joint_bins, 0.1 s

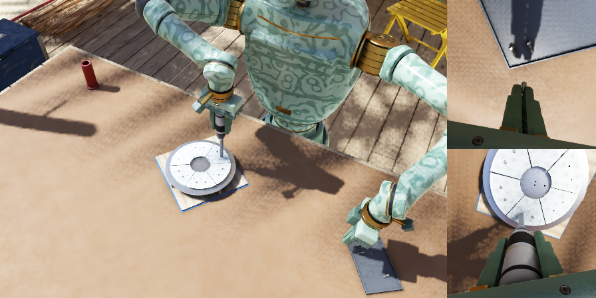R joints 130 24 -107 108 138 -93 105, 471 -72 173, 0 1 -100, 1 -100 -1, 33. L joints 117 62 -119 89 -92 76 97, 555 364 54, 6 -24 -97, 99 13 2, 2. Torso joints 198. Base. Camera 1157 340 976, -57 -34 -75, -51 86 0

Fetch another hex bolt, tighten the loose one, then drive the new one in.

128 128 128 128 128 128 128 52 126 130 131 131 131 126 116 12 128 128 128 128
